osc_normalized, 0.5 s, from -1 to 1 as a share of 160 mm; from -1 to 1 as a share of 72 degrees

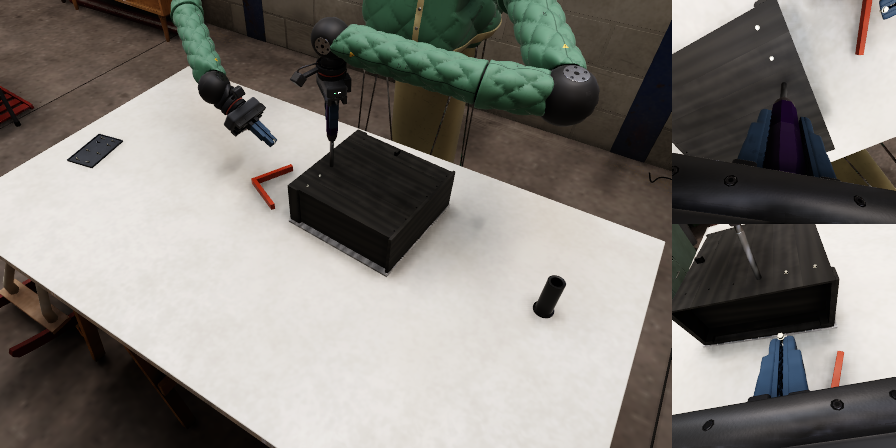R 660 -135 921, 0 87 -50, 100 -1 0, 2. L 628 42 1035, 0 0 -100, -68 -74 0, 27. Base. Camera 1524 628 1758, -59 -38 -71, -54 84 0

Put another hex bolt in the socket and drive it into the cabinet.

[-0.001, 0.003, 0.001, 0.000, 0.000, 0.000, 1.00, 0.020, -0.157, 0.267, 0.000, 0.000, 0.000, 0.68, 0.000, 0.000, 0.000]
